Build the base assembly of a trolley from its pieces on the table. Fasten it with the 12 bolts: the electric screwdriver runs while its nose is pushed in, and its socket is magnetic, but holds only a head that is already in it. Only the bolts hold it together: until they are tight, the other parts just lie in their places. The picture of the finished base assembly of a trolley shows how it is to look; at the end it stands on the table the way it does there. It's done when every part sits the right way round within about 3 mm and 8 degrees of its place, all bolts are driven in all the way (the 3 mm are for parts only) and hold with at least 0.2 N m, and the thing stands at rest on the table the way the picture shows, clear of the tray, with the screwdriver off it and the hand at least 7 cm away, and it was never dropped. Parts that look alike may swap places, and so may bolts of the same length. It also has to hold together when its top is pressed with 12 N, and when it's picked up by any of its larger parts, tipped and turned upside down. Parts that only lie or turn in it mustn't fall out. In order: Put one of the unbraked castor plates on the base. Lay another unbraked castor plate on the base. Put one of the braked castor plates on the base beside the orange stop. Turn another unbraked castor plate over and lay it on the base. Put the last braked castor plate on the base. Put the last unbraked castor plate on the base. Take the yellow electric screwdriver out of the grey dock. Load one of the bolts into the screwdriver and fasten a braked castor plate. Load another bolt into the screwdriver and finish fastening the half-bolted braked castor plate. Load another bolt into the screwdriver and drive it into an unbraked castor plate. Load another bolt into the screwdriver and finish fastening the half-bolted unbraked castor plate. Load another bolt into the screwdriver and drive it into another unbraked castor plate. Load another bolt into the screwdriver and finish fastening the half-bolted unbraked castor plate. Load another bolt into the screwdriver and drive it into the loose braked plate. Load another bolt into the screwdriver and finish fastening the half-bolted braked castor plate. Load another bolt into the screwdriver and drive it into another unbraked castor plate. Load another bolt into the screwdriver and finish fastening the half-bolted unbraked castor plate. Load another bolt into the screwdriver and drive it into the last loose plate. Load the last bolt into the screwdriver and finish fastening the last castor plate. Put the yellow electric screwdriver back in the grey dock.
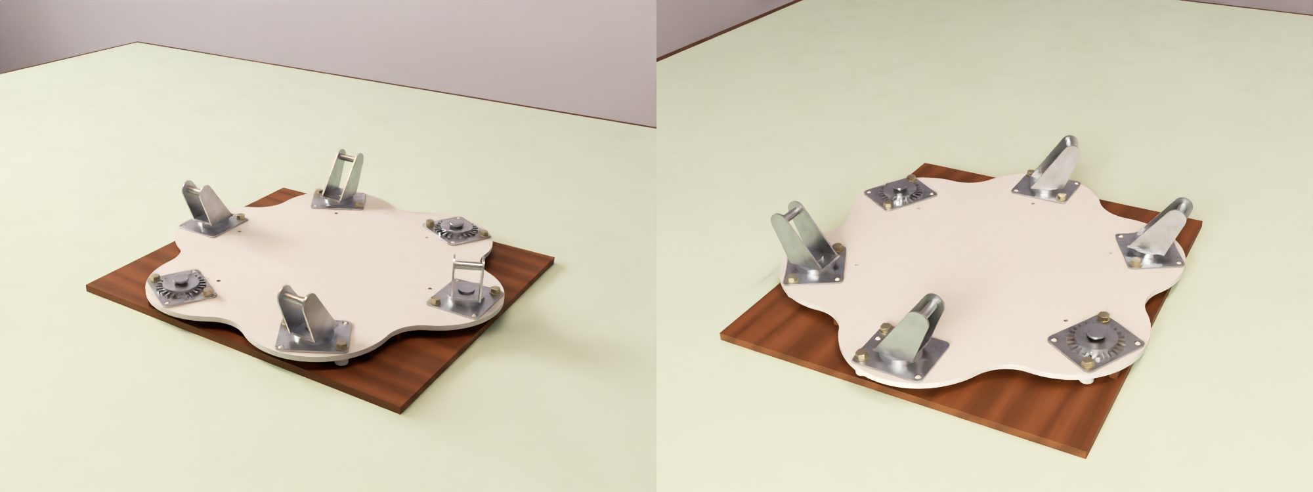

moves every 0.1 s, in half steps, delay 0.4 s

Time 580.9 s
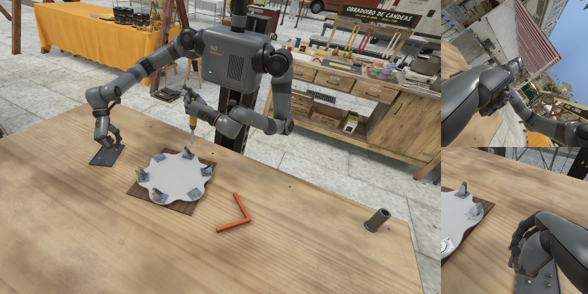C539 R409655430554584502476518405000t517540607i524553608m506544568r487542561e414608539 L479595451461482590589515542000t570407579i524461573m506462571r487465567e591635466

R568492504501516450500 L462478488
R570494505497518449500 L477486493500500500500
R570492505495518448500
R566490501496518453500 L500498500498500499500
R565490501494516458500
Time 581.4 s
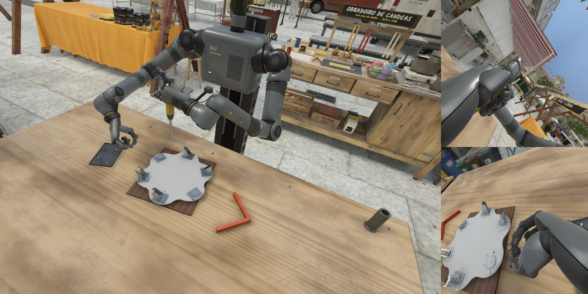C539 R428651430587549494474537411000t517540607i524553608m506544568r487542561e419615542 L460581445470483594593516533000t570407579i524461573m506462571r487465567e570630447

R558488501494512465500
R549486498495508475500e529518515
R541486496496506484500
R537482495499504491500
R533480495499500496500
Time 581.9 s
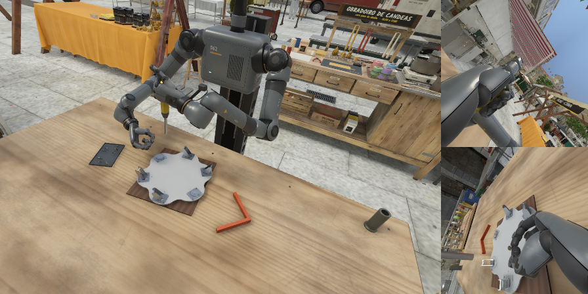C539 R447647430597505478478545413000t517540607i524553608m506544568r487542561e432625549 L457580444470483594593516532000t570407579i524461573m506462571r487465567e567629445

R528482496
R520486496
R511494497
hold
hold
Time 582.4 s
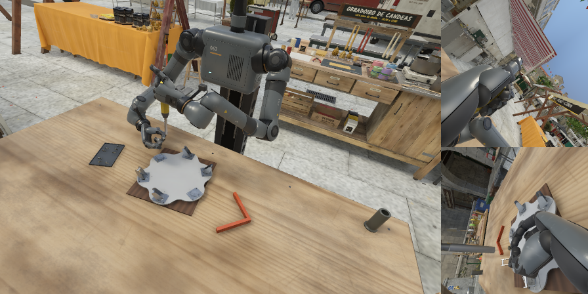C539 R458642429596491473480545413000t517540607i524553608m506544568r487542561e437628552 L457580444470483594593516533000t570407579i524461573m506462571r487465567e567629445

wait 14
Rt502502500
hold
R499498502500504500500
R499496502500510500500
R502494501502518501500t501502499 L501498502
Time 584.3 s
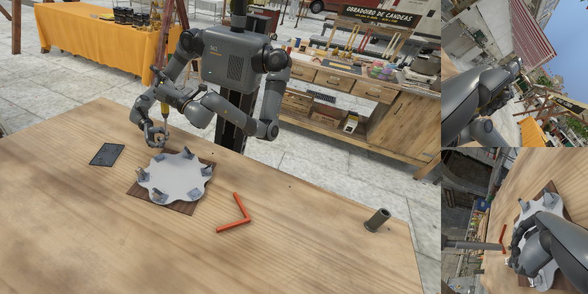C539 R461640428596491473480545413000t517540607i524553608m506544568r487542561e437628552 L457580444470483594593515533000t570407579i524461573m506462571r487465567e567629445

R504492501502524501500
R501490502500526500500
R501492502500522500500
R501492502500516500500
hold
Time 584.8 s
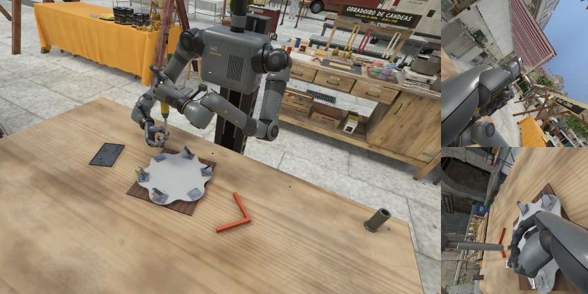C539 R461640428594491466474546415000t518540607i524553608m506544568r487542561e438628555 L457580444470483594593515533000t570407579i524461573m506462571r487465567e567629445

R502498501
hold
hold
R500500500
hold
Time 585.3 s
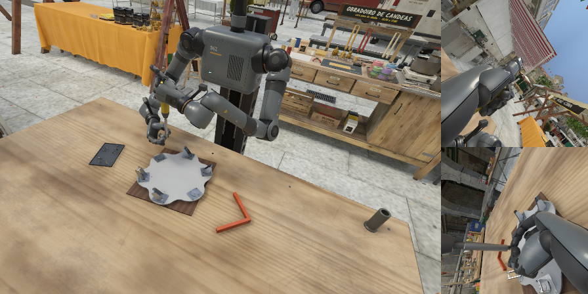C539 R461638428587491451460546421000t518539607i524553608m506544568r487542561e442628561 L457580444470483594593516533000t570407579i524461573m506462571r487465567e567629445

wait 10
R502496501
R502494501
R502494501
R499494502
hold
R499496502
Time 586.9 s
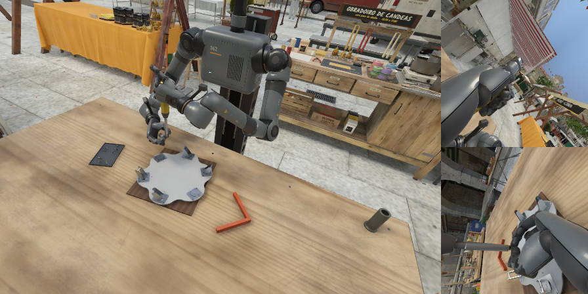C539 R461637428587491451460546421000t518539607i524553608m506544568r487542561e442628561 L457580444470483594593515533000t570407579i524461573m506462571r487465567e567629445

R499496502
R498498501
R497498503
R497498503499500502500
R499498504
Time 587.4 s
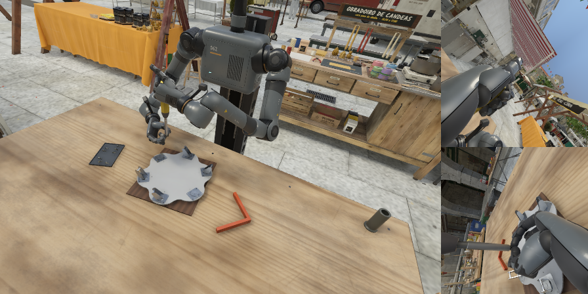C539 R461637428587491451460546421000t518539607i524553608m506544568r487542561e442628562 L457580444470483594593516532000t570407579i524461573m506462571r487465567e567629445

R499500504 Li500500495
R500500500
R503500497
R503500497
R503500497
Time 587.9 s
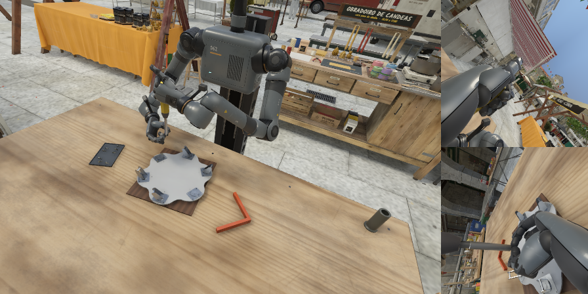C539 R460636429587492451459546421000t518539607i524553608m506544568r487542561e441628562 L457580444470483594593516533000t570407579i524461572m506462571r487465567e567629445

R503500497
R503500497 Lm500498494
R502500501
hold
R499500504
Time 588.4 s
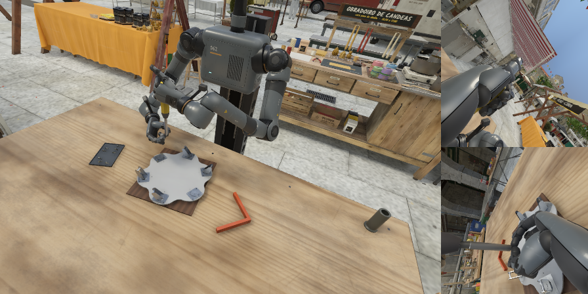C539 R461636428587492451460546421000t518539607i524553608m506544568r487542561e441628562 L457580444470483594593515533000t570407579i524461572m506462571r487465567e567629445

R499500504500502500500
R499500502500508500500t500502500
R501500502500514500500
R503500503500516500500
R504498501498512499500e518504510
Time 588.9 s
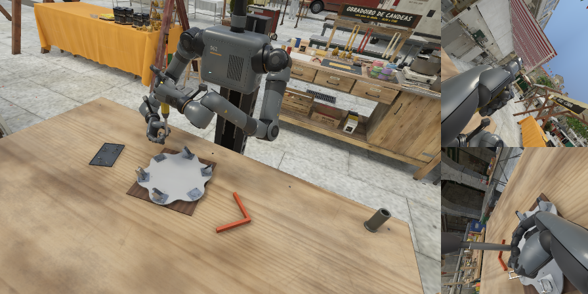C539 R461636428587492451459546421000t518539607i524553608m506544568r487542561e442628562 L457580444470483594593515533000t570407579i524461572m506462571r487465567e567629445

R500498500500500500500
R498500499500488500500
R499502498500484500500
R498500499500484500500
R500500500500484500500e469488484
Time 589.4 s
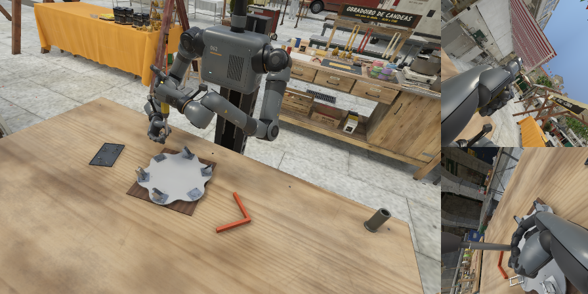C539 R461636428581492442451545425000t518539607i524553608m506544568r487542561e446629565 L457580444470483594593516533000t570407579i524461572m506462571r487465567e567629445

R500498500500484500500
R498500499500484500500
R499500498500486500500
hold
R502498501
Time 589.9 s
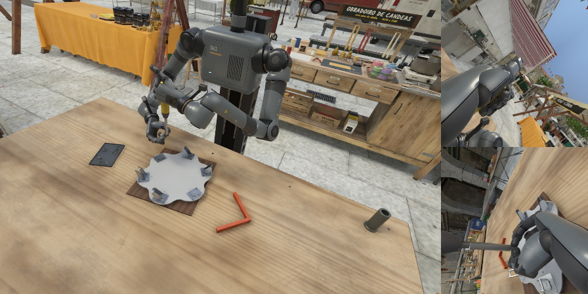C539 R461636428589491455463545419000t518539607i524553608m506544568r487542561e437626561 L457580444470483594593515533000t570407579i524461572m506462571r487465567e567629445

hold
hold
R500500500
R500504500
R500508500
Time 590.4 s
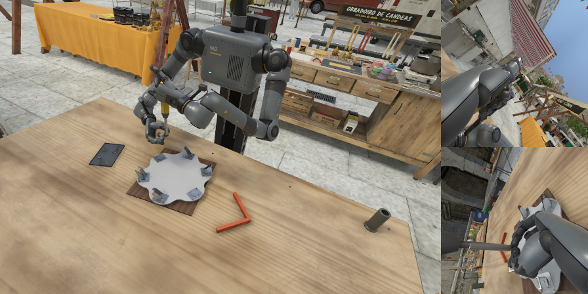C539 R461636428592491462469545416000t518539607i524553608m506544568r487542561e435625558 L457580444470483594593515533000t570407579i524461572m506462571r487465567e567629445

R500510500
R500508500
R500506500t501503499
R500506500t501504498i500498500r500500499
R500506500i500497499m500500499
R501504502t501505498m500501498r500500498
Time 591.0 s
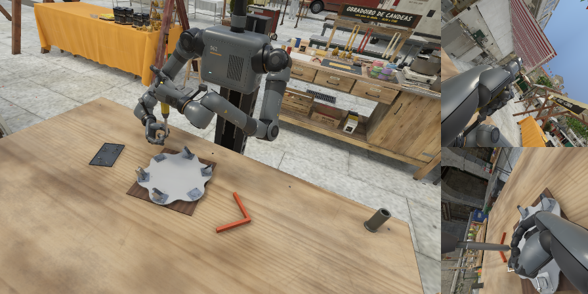C539 R461638428592492462469545416000t517539607i524552608m506544568r487542561e435626558 L457580444470483594593515533000t570407579i524461572m506462571r487465567e567629445

R500498500t501505498i500496498r500500498
Rt501506497i500495497m500501498r500501498
R500498500t501506497i500494497m500500498r500501498
Rt501506497m500500498r500501498
Rm500500498
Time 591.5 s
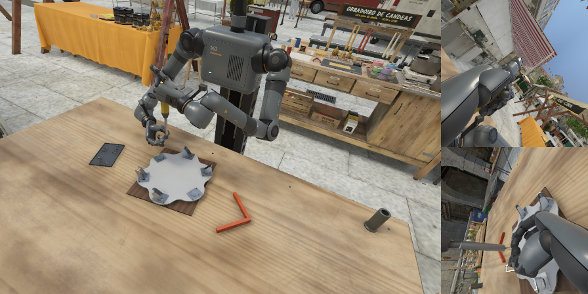C539 R461639428592491462469545416000t518541607i524551608m506544567r487542560e436626558 L457580444470483594593515533000t570407579i524461572m506462571r487465567e567629445

hold
hold
hold
hold
hold
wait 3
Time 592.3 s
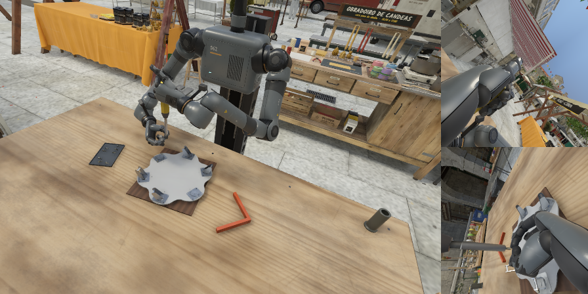C539 R461639428592491461469545416000t517542607i524550608m506545564r486543557e436626557 L457580444470483594593515533000t570407579i524461572m506462571r487465567e567629445

hold
hold
hold
hold
hold
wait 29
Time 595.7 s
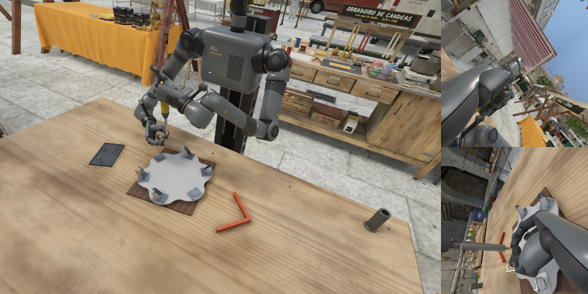C539 R461639428592491461469545416000t517542607i524550608m506545564r486543557e436626557 L457580444470483594593515533000t570407579i524461572m506462571r487465567e567629445

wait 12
Rt502505498i500496498m500500501r500500501
Rt501499499i500502499m500499505r500498504
Rt501493501i501507501m500501507r500499505
Rt500492501i501509501m500500509r500498507
Rm500500507r500499506
Rm500499504
Rr500500502
hold
hold
hold
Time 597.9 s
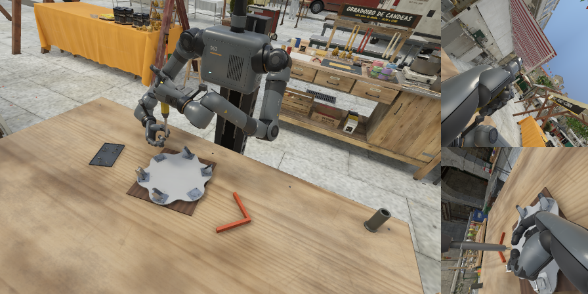C539 R461639428592491461469545416001t517534608i525560609m506544574r487540565e436626557 L457580444470483594593515533000t570407579i524461572m506462571r487465567e567629445

R490506505 L506494502498498499500
R476518511t500499500 L514486502498496499500
R460526513503492505500 L529494502498490499500
R445528515506482514500 L549516503498484499500
R440520511507472525500 L564534503500480500500
R446512505507462533500 L572546503500478500500
R452506500505456539500 L567554506498478499500
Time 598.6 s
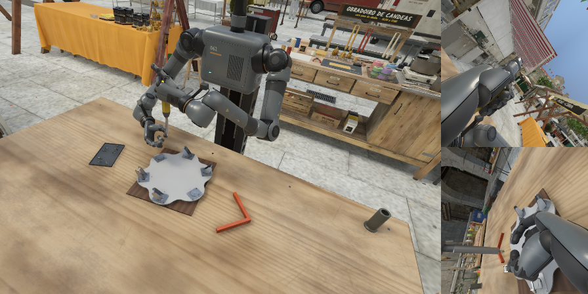C539 R457642430592492462470546416002t517533608i525560609m506544575r487540566e435626557 L459578444468483593592516535000t570407579i524461572m506462571r487465567e571630446

R454504501503456539500 L553556504498482499500
R454504501500456540500 L535560502498490499500
R456504499498456539500 L516566503498496499500
R456504499494456540500 L506562502
R460506500490458539500 L502550501
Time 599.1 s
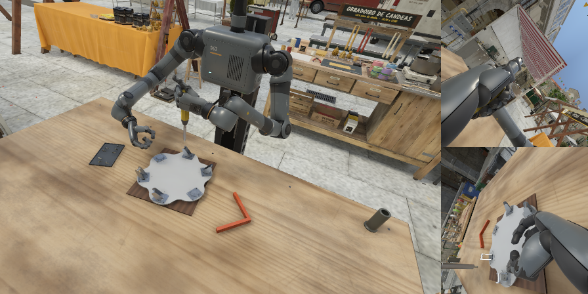C539 R444647432598517490483544412003t517532608i525560609m506544575r487540567e424620547 L474588444451483585584515551000t570407579i524461572m506462571r487465567e588634461

R462506501487458536500 L500538500
R461506503485456535500 L499528502
R461506505481456534500 L500518500
R461506505477456533500
R462506507476458530500
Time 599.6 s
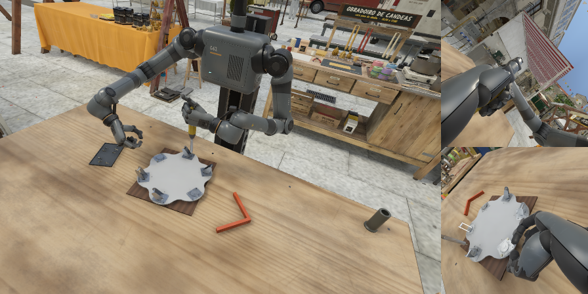C539 R431650434582552526505538408003t517532608i525560609m506544575r487540567e415611530 L479605444446483583582515556000t570407579i524461572m506462571r487465567e594636472

R462506507472458529500 L501498502
R462506509471456527500
R462506509470456524500
R462508509467458519500
R459510511466456517500
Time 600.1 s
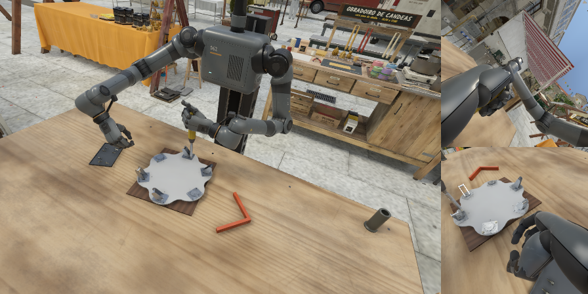C539 R419652436546579540534526410003t517532608i525560609m506544575r487540567e413605522 L479609444447483583582515556000t570407579i524461572m506462571r487465567e593636474

R457512512464456514500
R459516512463458512500
R463522512466462508500
R468528509474468504500
R477532506482478503500 L500498500
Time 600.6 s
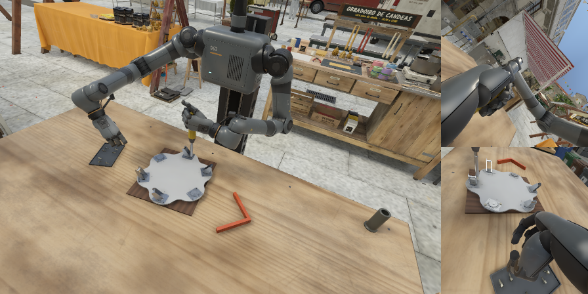C539 R407655438513596525565511425003t517532608i525560609m506544575r487540567e411603525 L479609444447483583582515556000t570407579i524461572m506462571r487465567e593636474

R489532503491488501500
R498524501
hold
hold
hold
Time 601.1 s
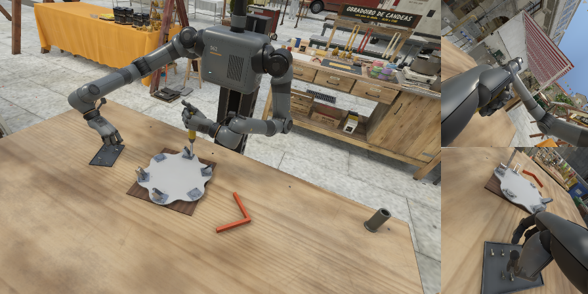C539 R397663439503600499586497449003t517532608i525560609m506544575r487540567e412605526 L479609444447484583582515556000t570407579i524461572m506462571r487465567e593636474

hold
hold
R500500500498500499500
hold
hold
hold
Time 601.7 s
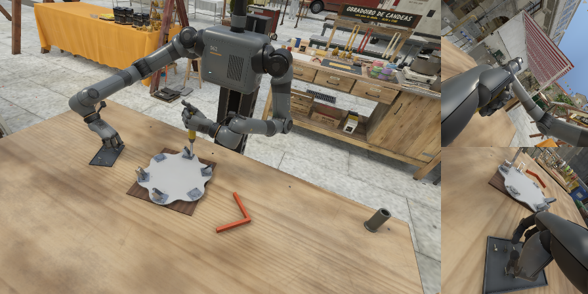C539 R396665439502600499587497450003t517532608i525560609m506544575r487540567e413606526 L479609444447483583582515556000t570407579i524461572m506462571r487465567e593636474

hold
L500500500
L499504502
L499506502
hold
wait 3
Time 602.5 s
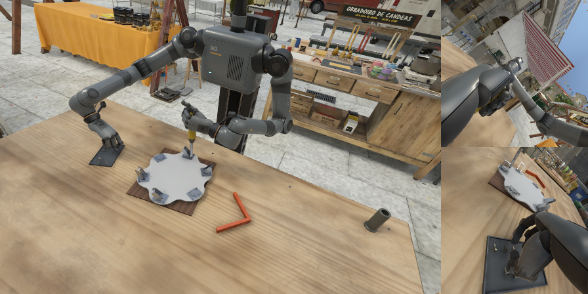C539 R396665439503600498587497450003t517532608i525560609m506544575r487540567e413606526 L478610445447483583582515556000t570407579i524461572m506462571r487465567e593636474

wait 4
L501500502
L501502502
hold
L500502500
L500502500
L502502501
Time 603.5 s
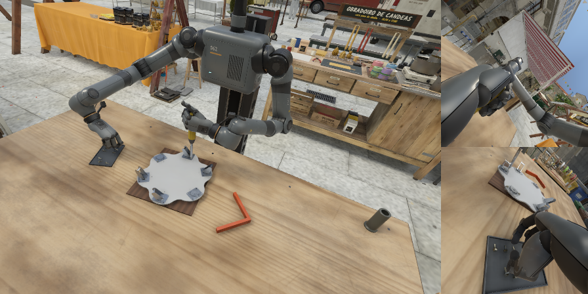C539 R396665439503600498587497450003t517532608i525560609m506544575r487540567e413606526 L479611445447484583582515556000t570407579i524461572m506462571r487465567e593637474

L501502502
hold
L500502500
hold
hold
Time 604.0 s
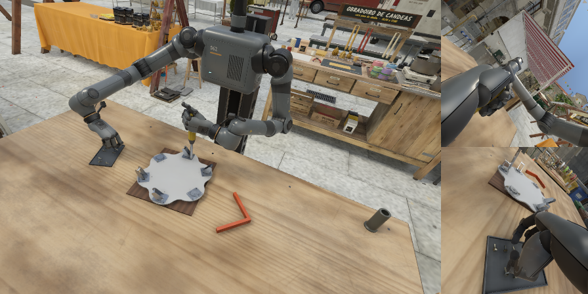C539 R396665439503600498587497450003t517532608i525560609m506544575r487540567e413606526 L479611445447484583582515556000t570407579i524461572m506462571r487465567e593637474

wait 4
L496500501
hold
L496500501
hold
hold
hold
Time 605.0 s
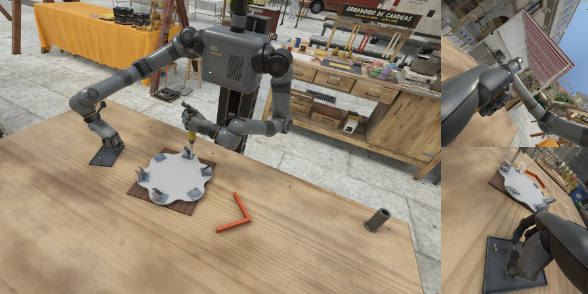C539 R396665439503600498587497450003t517532608i525560609m506544575r487540567e413606526 L478611445447484583582515555000t570407579i524461572m506462571r487465567e593637474

L504498499
hold
L504500499
hold
hold
hold
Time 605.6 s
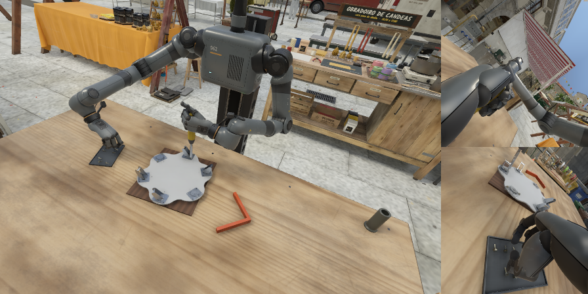C539 R396665439503600498587497450003t517532608i525560609m506544575r487540567e413606526 L478611445446484583582515556000t570407579i524461572m506462571r487465567e593637474

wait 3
L501500498
L503500497
L504500495
L504498495
L501498502
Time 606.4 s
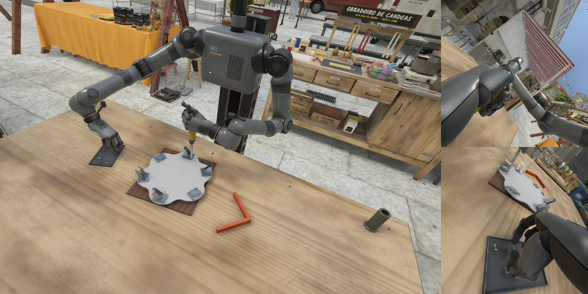C539 R396665439503600498587497450003t517532608i525560609m506544575r487540567e413606526 L479611445447484583582515556000t570407579i524461572m506462571r487465567e593637474

L497500510
L497500511i500499495
L497500510m500498494
L497500503
L498502493
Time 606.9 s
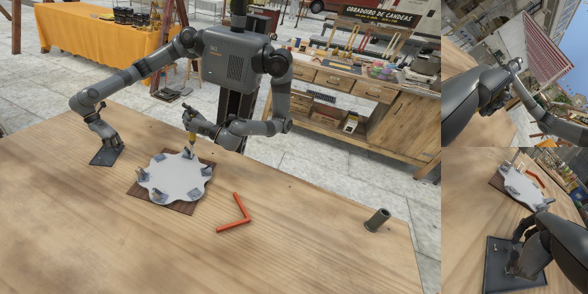C539 R396665439503600498587497450003t517532608i525560609m506544575r487540567e413606526 L479612445447483583582515556000t570407579i524461572m506462571r487465567e593637474

L497502489
L498500493
L502500501r500498494
L508502507
L510502509
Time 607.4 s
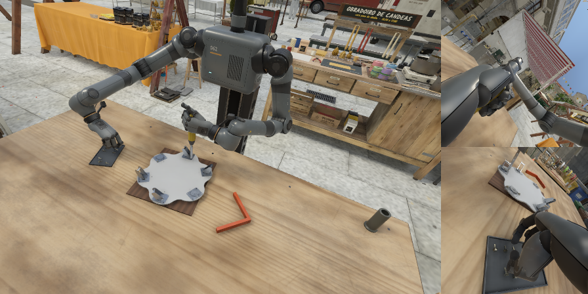C539 R396665439503600498587497450003t517532608i525560609m506544575r487540567e413606526 L478613445447484583582515555000t570407579i524461572m506462571r487465567e593637474

L506502506
L499500502
L490500499
L488500498
L492502500m500498494
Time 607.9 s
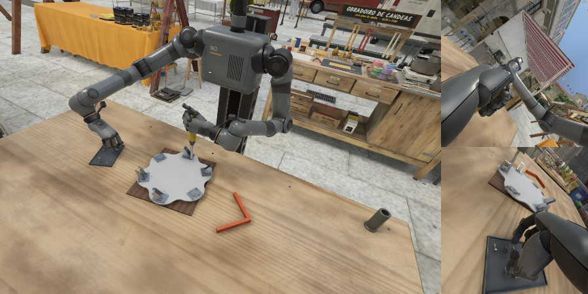C539 R396665439503600498587497450003t517532608i525560609m506544575r487540567e413606526 L479613445447484583582516556000t570407579i524461572m506462571r487466566e593637475

L498500501
L504500499
L507500498
hold
L502500501
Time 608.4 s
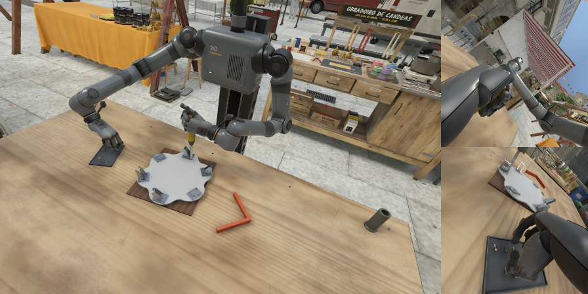C539 R396665439503600498587497450003t517532608i525560609m506544575r487540567e413606526 L477613445447485583582515555000t570407579i524461572m506462571r487466566e592637474

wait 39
L500502500
L500504500
L500506500
L500506500
L500506500
R500500500 L501506498
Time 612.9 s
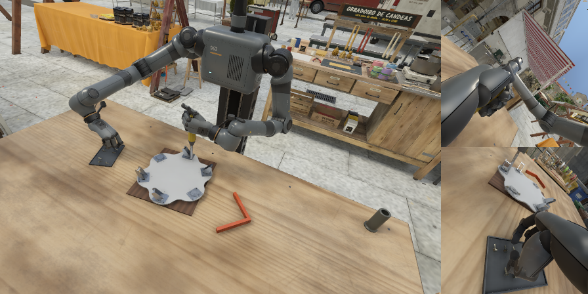C539 R396665439503600498587497450003t517532608i525560609m506544575r487540567e413606526 L478613445447484583582515555000t570407579i524461572m506462571r487466566e593637475

L501508498
hold
hold
hold
hold
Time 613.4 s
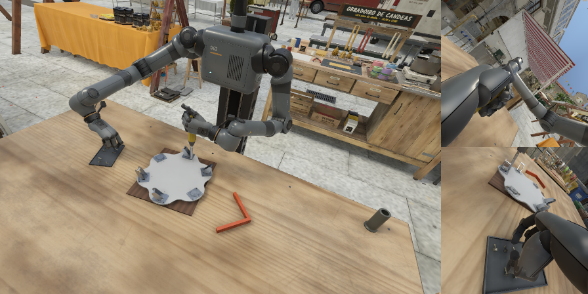C539 R396665439503600498587497450003t517532608i525560609m506544575r487540567e413606526 L478614445447485583582515555000t570407579i524461572m506462571r487466566e593637475

hold
hold
L501506498e492504512
hold
L501508498
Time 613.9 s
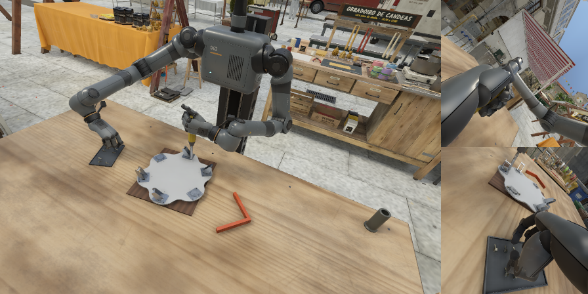C539 R396665439503600498587497450003t517532608i525560609m506544575r487540567e413606526 L478614445447485583582515555000t570407579i524461572m506462571r487466566e593637475

L501508498
hold
L501508498
hold
hold
